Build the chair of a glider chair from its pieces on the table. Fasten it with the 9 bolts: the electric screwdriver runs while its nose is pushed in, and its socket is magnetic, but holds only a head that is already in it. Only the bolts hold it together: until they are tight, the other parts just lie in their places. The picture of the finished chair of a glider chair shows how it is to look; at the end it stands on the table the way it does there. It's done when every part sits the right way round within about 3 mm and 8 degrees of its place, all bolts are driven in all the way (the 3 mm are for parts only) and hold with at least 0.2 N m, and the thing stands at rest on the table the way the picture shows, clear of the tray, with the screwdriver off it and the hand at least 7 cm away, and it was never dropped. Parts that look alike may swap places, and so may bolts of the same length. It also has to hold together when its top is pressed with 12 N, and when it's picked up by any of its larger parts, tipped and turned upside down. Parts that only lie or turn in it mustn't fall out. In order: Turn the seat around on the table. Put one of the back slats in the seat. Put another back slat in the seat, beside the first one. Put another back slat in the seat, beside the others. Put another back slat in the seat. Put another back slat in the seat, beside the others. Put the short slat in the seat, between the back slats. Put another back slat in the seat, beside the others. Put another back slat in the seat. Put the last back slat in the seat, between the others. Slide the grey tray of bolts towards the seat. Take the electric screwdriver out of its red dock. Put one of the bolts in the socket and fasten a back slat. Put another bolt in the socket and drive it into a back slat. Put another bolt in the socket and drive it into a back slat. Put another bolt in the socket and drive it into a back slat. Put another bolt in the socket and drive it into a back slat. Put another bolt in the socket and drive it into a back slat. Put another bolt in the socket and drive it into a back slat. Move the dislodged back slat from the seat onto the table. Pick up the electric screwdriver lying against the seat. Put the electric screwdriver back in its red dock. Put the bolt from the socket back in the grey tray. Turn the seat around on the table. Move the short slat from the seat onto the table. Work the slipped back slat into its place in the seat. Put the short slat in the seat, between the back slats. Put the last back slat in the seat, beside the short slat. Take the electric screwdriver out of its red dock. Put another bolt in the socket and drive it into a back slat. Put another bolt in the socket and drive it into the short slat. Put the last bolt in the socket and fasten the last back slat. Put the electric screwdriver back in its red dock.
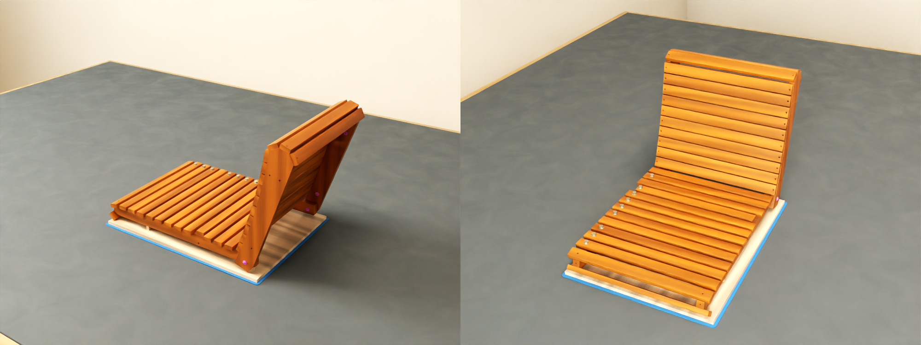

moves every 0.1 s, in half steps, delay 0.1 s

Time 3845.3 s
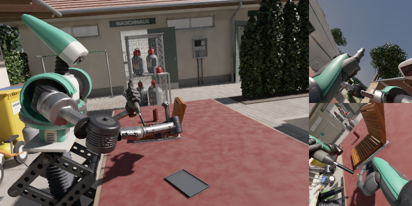C513 R484593495410528534542531586000t518541606i519553607m507545563r490543556l478542551e457557401 L461544506456463418419555519000t566405579i522456577m505461575r489464573l472458575e386604568

R496498499507518490500
R496498499508522488500
R497498498509526487500
R497498498512526486500
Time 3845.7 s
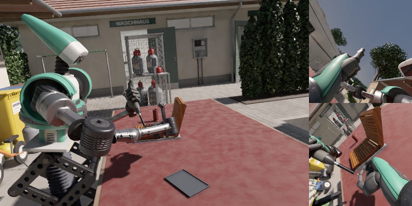C513 R483593496416532544552525582000t518541606i519553607m507545563r490543556l478542551e453557396 L461544506456463418419555519000t566405579i522456577m505461575r489464573l472458575e386604568

R497496498513528484500
R494498498513530484500
R494496498511530483500
R494496498511530483500
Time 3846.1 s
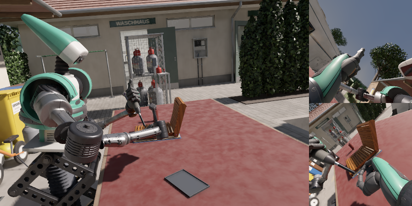C513 R483592496430536561569512572000t518541606i519552607m507545562r490543556l478542551e445557388 L461544506456463418419555519000t566405579i522456577m505461575r489464573l472458575e386604568

R497496498511530483500
R496498499513530484500
R497498501513530484500
R496498502513528484500
